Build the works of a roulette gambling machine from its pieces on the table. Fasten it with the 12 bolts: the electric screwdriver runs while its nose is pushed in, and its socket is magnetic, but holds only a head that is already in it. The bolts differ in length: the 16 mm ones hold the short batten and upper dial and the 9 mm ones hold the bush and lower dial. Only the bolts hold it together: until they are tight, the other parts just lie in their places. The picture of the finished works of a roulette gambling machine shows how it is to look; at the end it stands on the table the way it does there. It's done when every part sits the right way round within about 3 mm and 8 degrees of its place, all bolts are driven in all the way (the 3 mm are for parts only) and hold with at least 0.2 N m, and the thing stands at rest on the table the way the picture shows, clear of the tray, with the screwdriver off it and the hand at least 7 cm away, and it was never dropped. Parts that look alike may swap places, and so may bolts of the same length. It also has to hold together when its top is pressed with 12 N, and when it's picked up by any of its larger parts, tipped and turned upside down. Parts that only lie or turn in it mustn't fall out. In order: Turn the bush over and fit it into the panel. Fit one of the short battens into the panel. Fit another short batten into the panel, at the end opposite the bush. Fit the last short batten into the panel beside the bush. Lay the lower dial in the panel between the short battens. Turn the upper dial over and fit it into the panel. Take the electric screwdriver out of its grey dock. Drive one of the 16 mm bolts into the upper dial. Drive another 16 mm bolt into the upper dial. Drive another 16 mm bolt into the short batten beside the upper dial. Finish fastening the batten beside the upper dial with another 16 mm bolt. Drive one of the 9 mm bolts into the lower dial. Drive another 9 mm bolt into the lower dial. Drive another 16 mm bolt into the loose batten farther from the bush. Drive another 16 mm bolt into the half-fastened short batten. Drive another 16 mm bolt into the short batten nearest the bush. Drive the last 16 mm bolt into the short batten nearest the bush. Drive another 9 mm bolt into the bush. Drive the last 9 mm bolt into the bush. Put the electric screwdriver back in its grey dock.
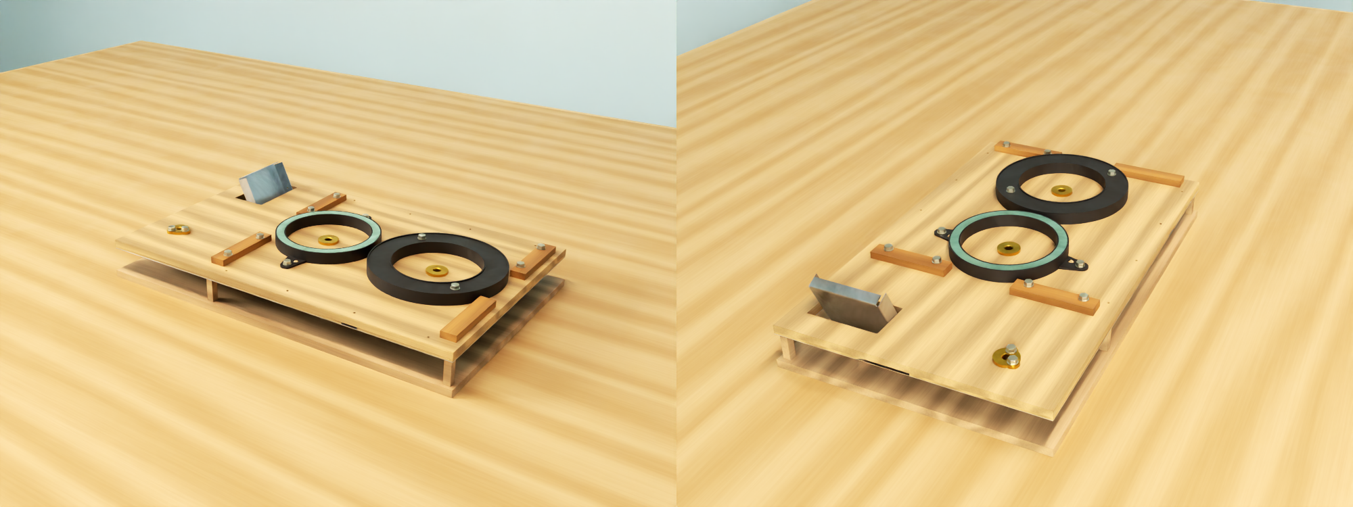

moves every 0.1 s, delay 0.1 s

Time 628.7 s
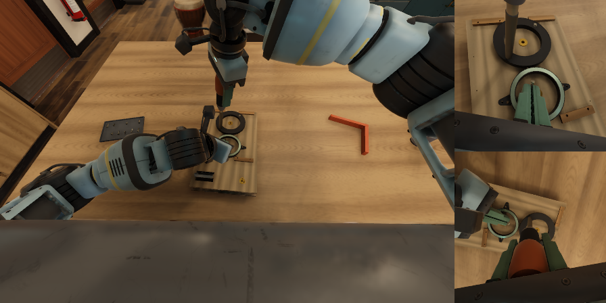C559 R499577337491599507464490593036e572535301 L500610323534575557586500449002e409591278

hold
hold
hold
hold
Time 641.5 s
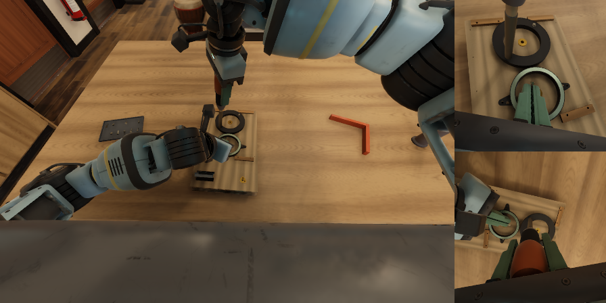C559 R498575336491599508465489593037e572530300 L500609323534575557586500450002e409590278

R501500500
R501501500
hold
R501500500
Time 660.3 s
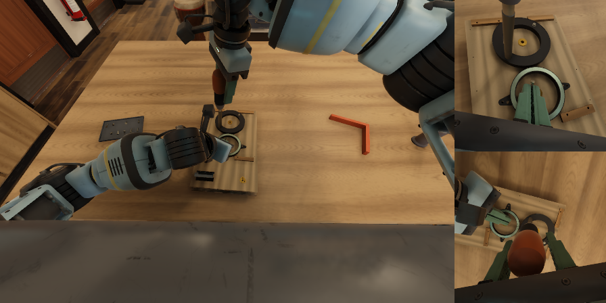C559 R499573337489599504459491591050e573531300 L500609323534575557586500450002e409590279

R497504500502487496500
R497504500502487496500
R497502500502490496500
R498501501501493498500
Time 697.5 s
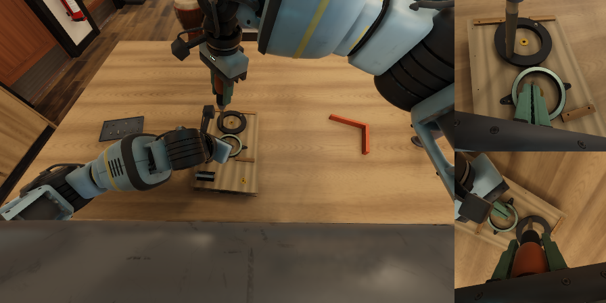C559 R498575337495600506440492580037e570531301 L500609323534575557586499449002e408591279

hold
hold
hold
hold
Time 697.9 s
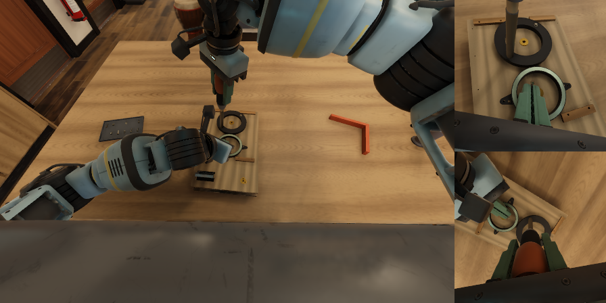C559 R498575337495600506440492580037e570531301 L500609323534575557586499449002e408591279

hold
R499501502
hold
hold
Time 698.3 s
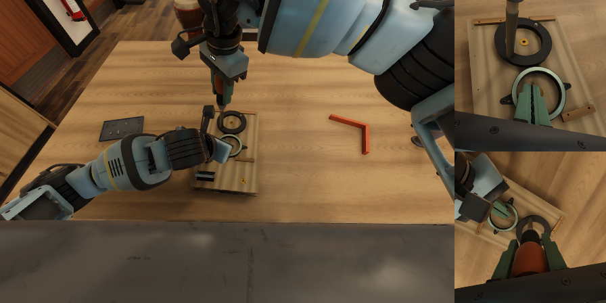C559 R498575337495600506440492580037e570531301 L500609323534574557586499449002e408591279

hold
hold
R499502502
hold
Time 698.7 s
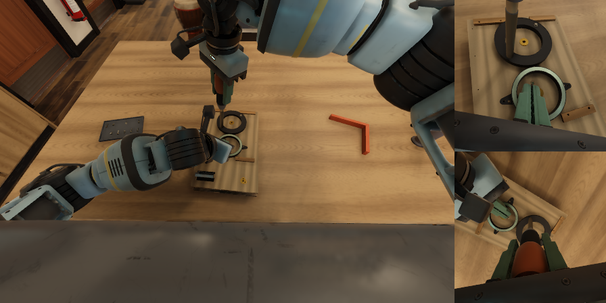C559 R498575337495600506440492580037e570531301 L500609323534574557586499449002e408591279

hold
hold
hold
hold
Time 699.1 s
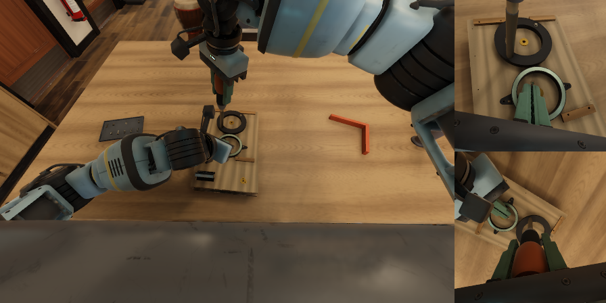C559 R498575337495600507440492580037e570531301 L500609323534574557586499449002e408591279

hold
R499502502
hold
hold
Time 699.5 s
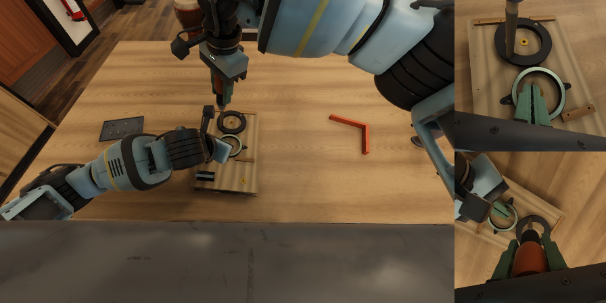C559 R498575337495600506440492580037e569531301 L500609323534574557586499449002e408591279

hold
hold
hold
hold
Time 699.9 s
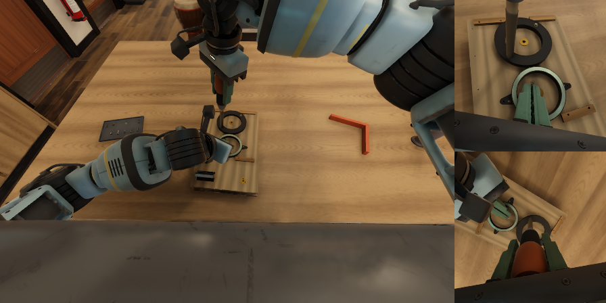C559 R498575337495600506440492580036e570531301 L500609323534574557586499449002e408591279

R499503502
R499502502
hold
hold
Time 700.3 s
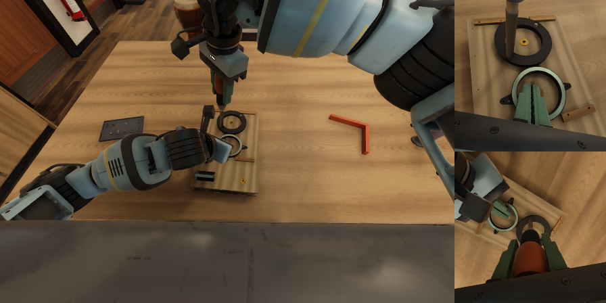C559 R498575337495600506440492580037e570531301 L500609323534574557586499449002e408591279

hold
hold
hold
R499501502
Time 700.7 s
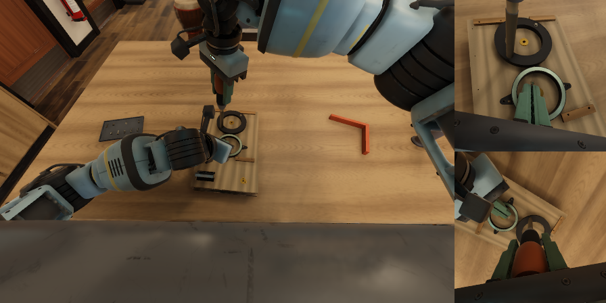C559 R498575337495600506440492580037e570531301 L500609323534574557586499449002e408591279

R500500502
R499499502
hold
R499499502501500501500
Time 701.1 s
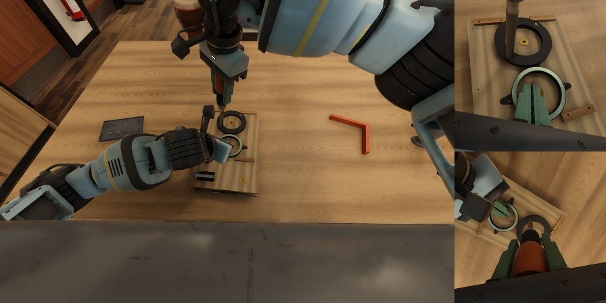C559 R498574337495600506440492580037e570531301 L500609323534575557586499449002e408591279

R500499501
hold
hold
hold
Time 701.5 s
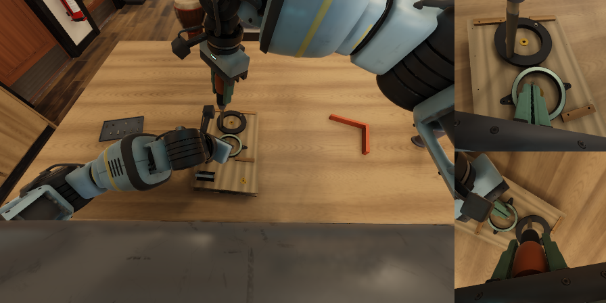C559 R498574337494600507440491580037e570531301 L500609323534575557586499449002e408591278

hold
hold
hold
hold
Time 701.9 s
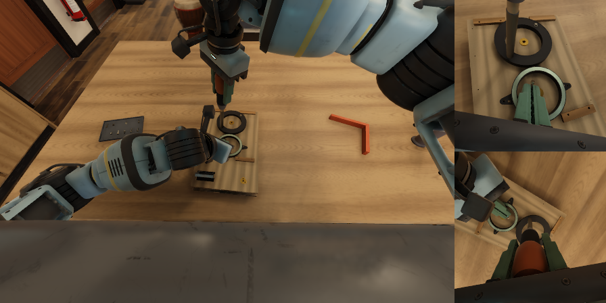C559 R498574337494600506440491580037e570530301 L500609323534575557586499449002e408591278

hold
R499501502
hold
hold
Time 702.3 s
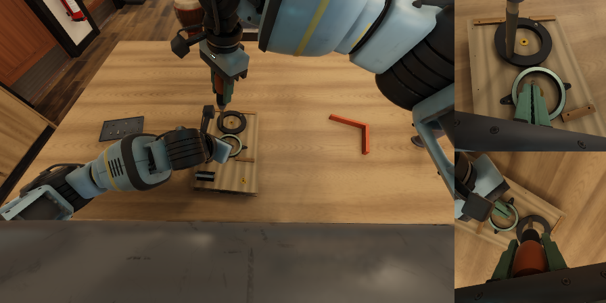C559 R498574337495600506440492580037e570530301 L500609323534575557586499449002e408591279

R499501502
hold
hold
R500501502
